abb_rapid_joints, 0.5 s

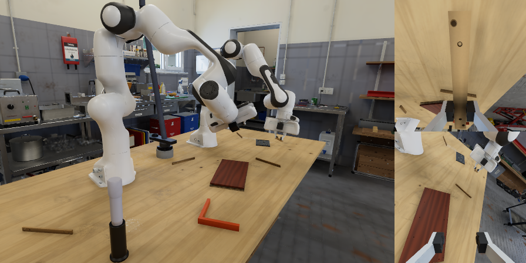R joints 24 -3 2 141 82 49 20, 473 -46 263, -1 83 -56, 83 32 46, 45. L joints -23 12 8 139 28 38 -125, 517 450 114, -1 -33 -94, 100 6 -3, 16. Camera 904 -931 464, -57 79 -23, 81 59 2
T_ROB_R: MoveAbsJ [24.4,-2.8,2.0,140.9,81.8,49.2,19.6], vmax, fine, tool0;
T_ROB_R: g_MoveTo 45.0;
T_ROB_L: MoveAbsJ [-22.8,12.4,7.8,139.0,27.8,37.9,-124.9], vmax, fine, tool0;
T_ROB_L: g_MoveTo 16.3;

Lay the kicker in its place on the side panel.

T_ROB_R: MoveAbsJ [23.3,13.0,2.8,141.2,110.0,72.0,17.2], vmax, fine, tool0;
T_ROB_R: g_MoveTo 36.0;
T_ROB_L: MoveAbsJ [-21.8,8.3,9.3,141.0,45.0,50.1,-95.0], vmax, fine, tool0;
T_ROB_L: g_MoveTo 6.6;
